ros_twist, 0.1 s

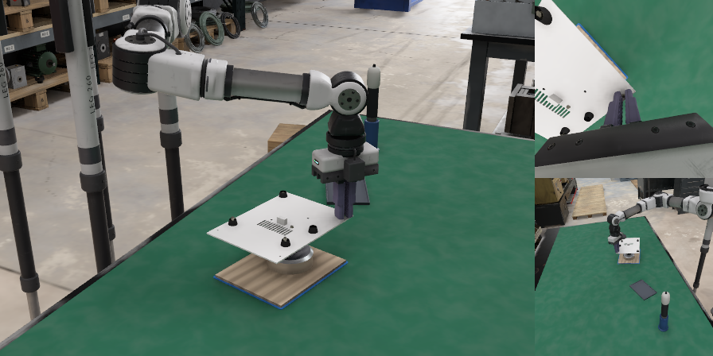R 750 -183 111, 1 0 -100, 65 76 1, 7. Base. Camera 1153 -1236 670, -43 81 -40, 88 47 -1

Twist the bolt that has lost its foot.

twist: {linear: {x: 0.000, y: 0.000, z: 0.000}, angular: {x: 0.00, y: 0.00, z: 0.00}}
gripper: {position: 0.021}
cmd_vel: {linear: {x: 0.000, y: 0.000}, angular: {z: 0.00}}
